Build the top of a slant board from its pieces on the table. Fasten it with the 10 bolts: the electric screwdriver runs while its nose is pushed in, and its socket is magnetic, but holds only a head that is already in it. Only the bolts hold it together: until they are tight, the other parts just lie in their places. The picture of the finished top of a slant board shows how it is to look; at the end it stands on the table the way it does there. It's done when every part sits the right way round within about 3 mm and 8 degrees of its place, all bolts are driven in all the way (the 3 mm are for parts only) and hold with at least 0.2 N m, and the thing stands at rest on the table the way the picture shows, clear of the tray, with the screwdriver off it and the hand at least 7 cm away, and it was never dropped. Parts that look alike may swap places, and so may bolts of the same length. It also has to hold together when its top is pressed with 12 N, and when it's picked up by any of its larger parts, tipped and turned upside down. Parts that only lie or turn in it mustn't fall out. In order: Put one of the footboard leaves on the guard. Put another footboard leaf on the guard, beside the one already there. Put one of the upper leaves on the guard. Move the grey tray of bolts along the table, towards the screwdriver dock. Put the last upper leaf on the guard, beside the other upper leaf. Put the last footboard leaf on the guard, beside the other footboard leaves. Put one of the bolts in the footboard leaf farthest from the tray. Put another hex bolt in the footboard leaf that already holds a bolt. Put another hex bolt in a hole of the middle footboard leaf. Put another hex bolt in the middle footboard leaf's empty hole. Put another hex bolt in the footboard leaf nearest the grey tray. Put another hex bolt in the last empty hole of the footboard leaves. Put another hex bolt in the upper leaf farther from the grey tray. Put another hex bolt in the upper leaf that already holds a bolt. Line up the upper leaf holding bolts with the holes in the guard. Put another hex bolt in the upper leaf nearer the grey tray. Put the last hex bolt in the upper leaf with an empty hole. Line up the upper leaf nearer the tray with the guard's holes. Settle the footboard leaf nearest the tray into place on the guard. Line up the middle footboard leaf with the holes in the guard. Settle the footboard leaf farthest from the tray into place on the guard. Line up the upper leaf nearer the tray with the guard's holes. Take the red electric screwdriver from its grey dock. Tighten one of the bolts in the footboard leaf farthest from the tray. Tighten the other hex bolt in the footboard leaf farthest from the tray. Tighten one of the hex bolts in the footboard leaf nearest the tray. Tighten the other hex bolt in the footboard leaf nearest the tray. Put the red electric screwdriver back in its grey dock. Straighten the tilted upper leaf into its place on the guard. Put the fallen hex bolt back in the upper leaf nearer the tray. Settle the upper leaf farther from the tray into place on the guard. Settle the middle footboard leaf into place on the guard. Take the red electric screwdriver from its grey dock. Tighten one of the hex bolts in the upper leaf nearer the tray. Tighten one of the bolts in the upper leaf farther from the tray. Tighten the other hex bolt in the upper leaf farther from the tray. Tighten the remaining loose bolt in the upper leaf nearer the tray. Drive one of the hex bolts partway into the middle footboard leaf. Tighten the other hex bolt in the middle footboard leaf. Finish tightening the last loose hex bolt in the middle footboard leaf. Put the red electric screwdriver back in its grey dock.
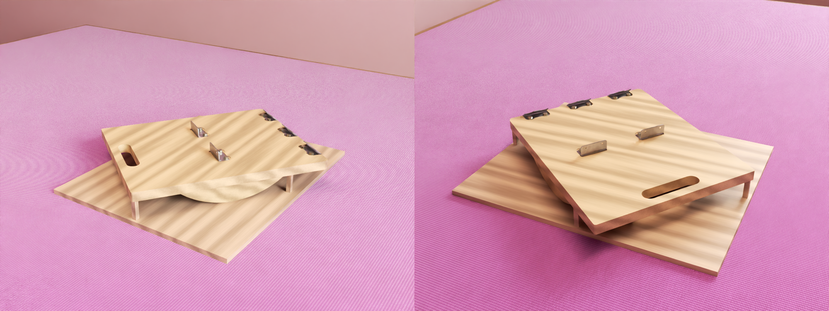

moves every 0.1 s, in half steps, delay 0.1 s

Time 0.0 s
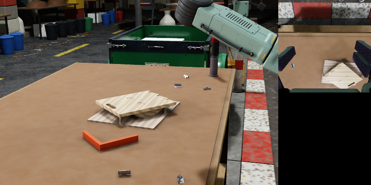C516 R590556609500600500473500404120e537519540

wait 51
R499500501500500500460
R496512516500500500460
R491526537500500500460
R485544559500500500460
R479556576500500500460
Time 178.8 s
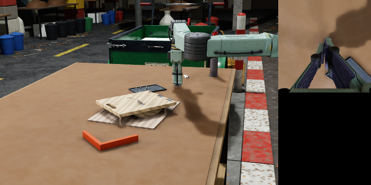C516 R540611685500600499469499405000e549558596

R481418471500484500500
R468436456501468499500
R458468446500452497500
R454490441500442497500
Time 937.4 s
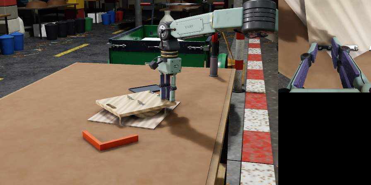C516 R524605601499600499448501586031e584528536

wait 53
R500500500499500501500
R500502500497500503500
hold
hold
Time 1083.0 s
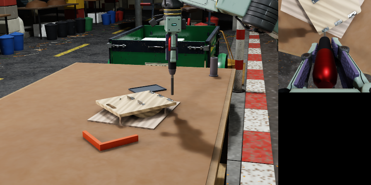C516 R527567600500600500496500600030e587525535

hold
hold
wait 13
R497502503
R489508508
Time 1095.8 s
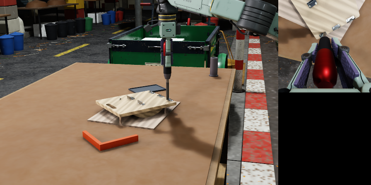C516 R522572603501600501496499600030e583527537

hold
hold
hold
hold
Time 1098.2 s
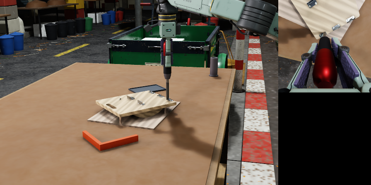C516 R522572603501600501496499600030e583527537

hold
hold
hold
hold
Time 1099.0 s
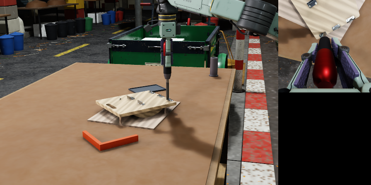C516 R522572603501600501496499600030e583527537

hold
hold
hold
hold
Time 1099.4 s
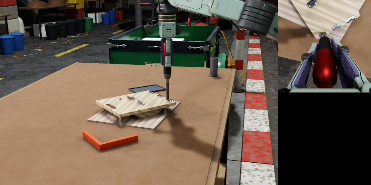C516 R522572603501600501496499600030e583527537

hold
hold
hold
hold
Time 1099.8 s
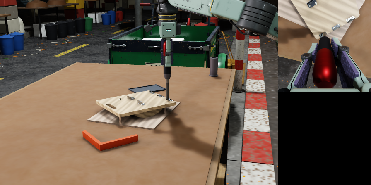C516 R522572603501600501496499600030e583527537

hold
hold
hold
hold
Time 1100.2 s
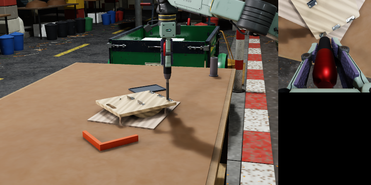C516 R522572603501600501496499600030e583527537

hold
hold
hold
hold
hold
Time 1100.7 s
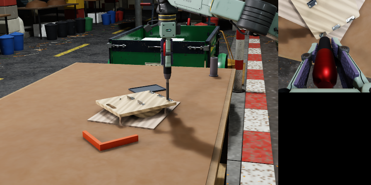C516 R522572603501600501496499600030e583527537

hold
hold
hold
hold
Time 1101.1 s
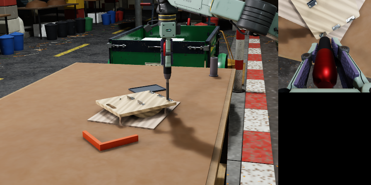C516 R522572603501600501496499600030e583527537

hold
hold
hold
hold
hold
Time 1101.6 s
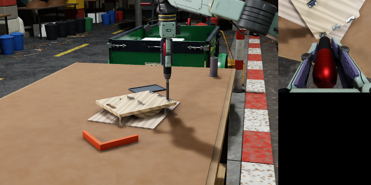C516 R522572603501600501496499600030e583527537

hold
hold
hold
hold
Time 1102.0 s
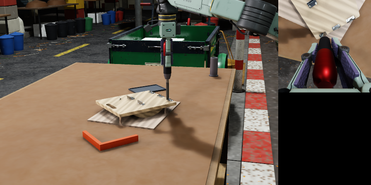C516 R522572603501600501496499600030e583527537

R500502500
R500502503
hold
hold
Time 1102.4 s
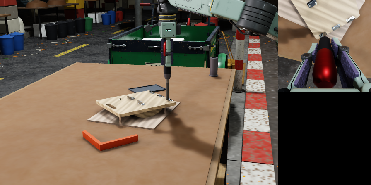C516 R523572603501600501496499600030e583527537

hold
hold
hold
hold
hold
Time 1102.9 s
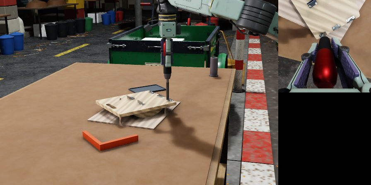C516 R523572603501600500496500600030e583527538

hold
hold
hold
hold
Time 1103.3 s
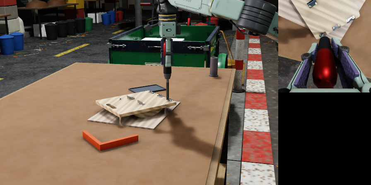C516 R523572603501600500496500600030e583527538

hold
hold
hold
hold
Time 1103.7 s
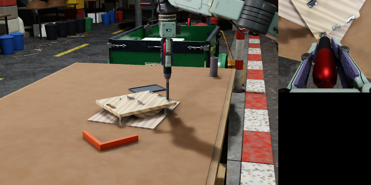C516 R523572603501600500496500600030e583527538

hold
hold
hold
hold
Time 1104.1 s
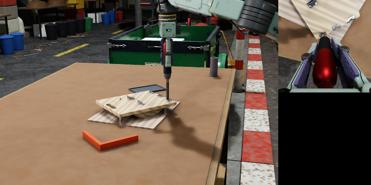C516 R523572603501600500496500600030e583527538

hold
hold
hold
hold
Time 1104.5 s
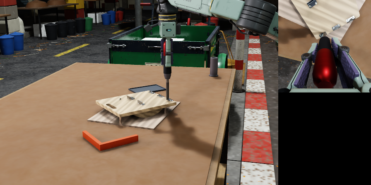C516 R523572603501600500496500600030e583527538

hold
hold
hold
hold
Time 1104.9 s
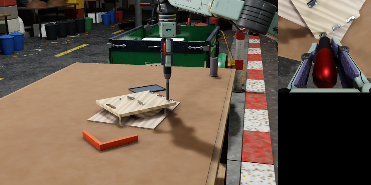C516 R523572603501600500496500600030e583527538

hold
hold
hold
hold
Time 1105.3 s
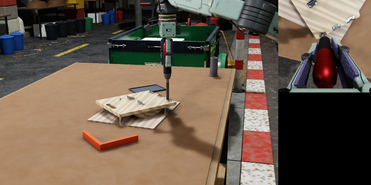C516 R523572603501600500496500600030e583527538

hold
hold
hold
hold
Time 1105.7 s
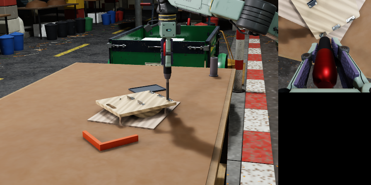C516 R523572603501600500496500600030e583527538

hold
hold
hold
hold
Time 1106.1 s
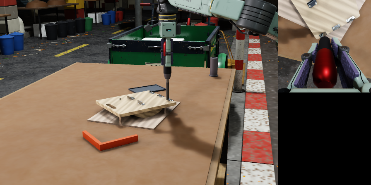C516 R523572603501600500496500600030e583527538

hold
hold
hold
hold
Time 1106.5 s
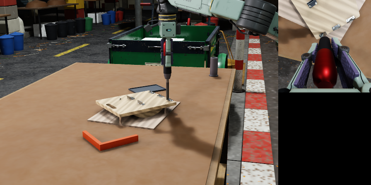C516 R523572603501600500496500600030e583527538

hold
hold
hold
hold
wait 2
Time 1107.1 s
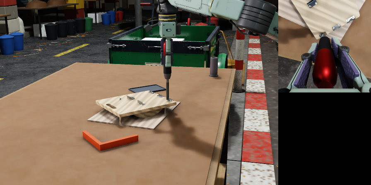C516 R523572603501600500496500600030e583527538

hold
hold
hold
hold
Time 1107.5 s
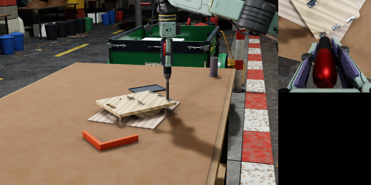C516 R523572603501600500496500600030e583527538

hold
hold
hold
hold
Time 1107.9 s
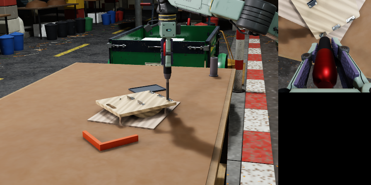C516 R523572603501600500496500600030e583527538

hold
hold
hold
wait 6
R501502501
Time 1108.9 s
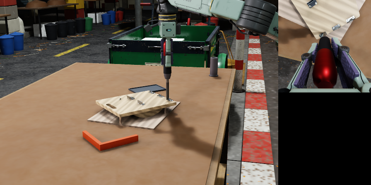C516 R523572603501600500496500600030e583527538

R500504503
hold
R499506501
R500508500
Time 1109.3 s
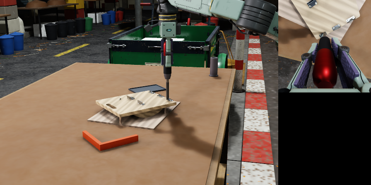C516 R523572603501600500496500600030e583527538

R500508500
hold
R499506501
hold
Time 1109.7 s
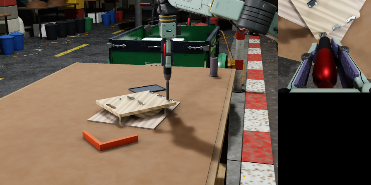C516 R523573603500600500496500600030e583527537

hold
hold
hold
hold
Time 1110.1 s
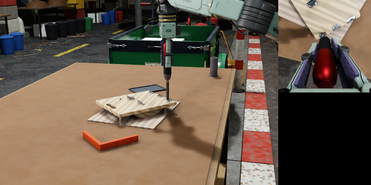C516 R523573603501600500496500600030e583527538

hold
hold
hold
hold
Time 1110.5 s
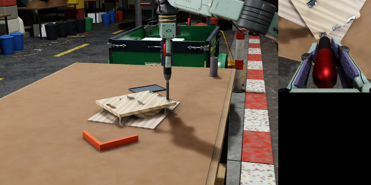C516 R523573603501600500496500600030e583527538

hold
hold
hold
hold
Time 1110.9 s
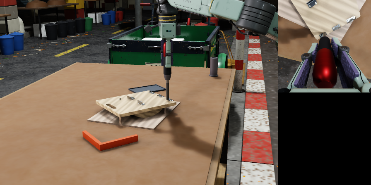C516 R523573603501600500496500600030e583527538

hold
hold
hold
hold
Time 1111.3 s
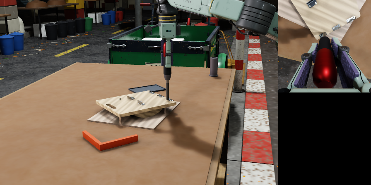C516 R523573603501600500496500600030e583527538

hold
hold
hold
hold
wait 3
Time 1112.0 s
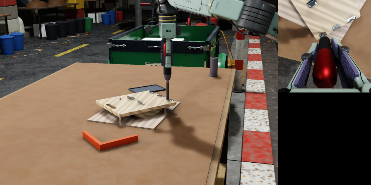C516 R523573603501600500496500600030e583527538

hold
hold
hold
hold
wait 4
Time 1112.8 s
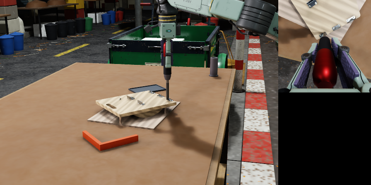C516 R523573603501600500496500600030e583527538

hold
hold
hold
hold
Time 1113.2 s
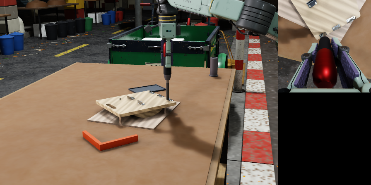C516 R523573603501600500496500600030e583527538

hold
hold
hold
hold
hold
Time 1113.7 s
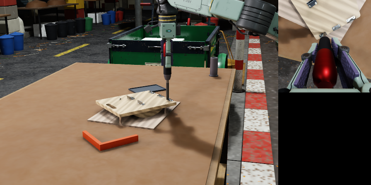C516 R523573603501600500496500600030e583527538

hold
hold
hold
hold
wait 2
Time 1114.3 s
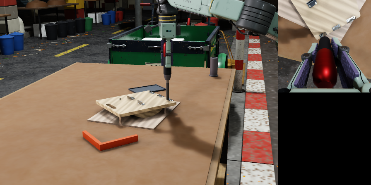C516 R523573603501600500496500600030e583527538

hold
hold
hold
hold
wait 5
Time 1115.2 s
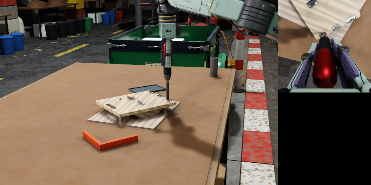C516 R523573603501600500496500600030e583527538

hold
hold
hold
hold
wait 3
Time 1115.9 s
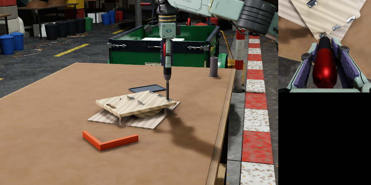C516 R523573603501600500496500600030e583527538

R501506501
R501508501
R500508503
R500508503
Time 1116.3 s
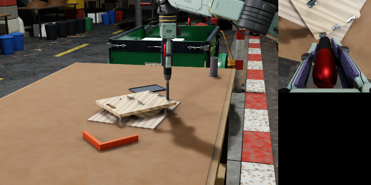C516 R523573603500600500496500600030e583527537

R500510503
R499510501
R499510501
R499510501
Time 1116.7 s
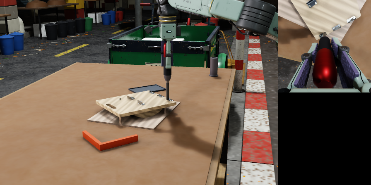C516 R523574603501600500496500600030e582527538

R500510503
R500510503
R500512503
hold
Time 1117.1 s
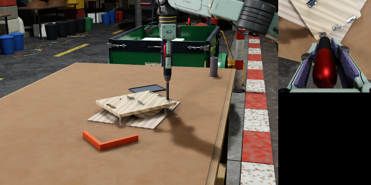C516 R523574603500600499496501600030e582527538

R500512500
hold
hold
hold
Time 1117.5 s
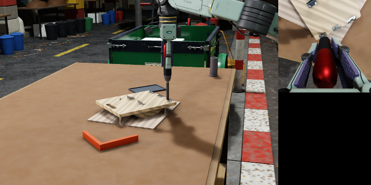C516 R523574603500600500496500600030e583527537

hold
hold
hold
hold
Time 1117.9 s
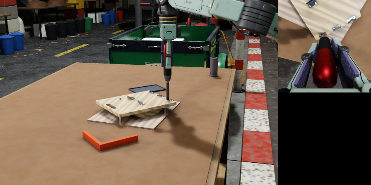C516 R523574603500600500496500600030e583527537

hold
hold
hold
hold
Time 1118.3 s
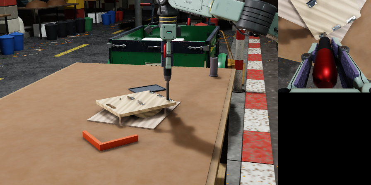C516 R523574603500600500496500600030e583527537

hold
hold
hold
hold
hold
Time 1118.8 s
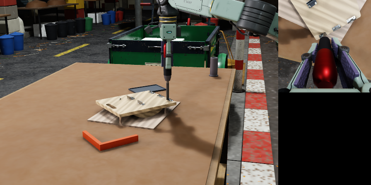C516 R523574603500600500496500600030e583527537

hold
hold
hold
hold
hold
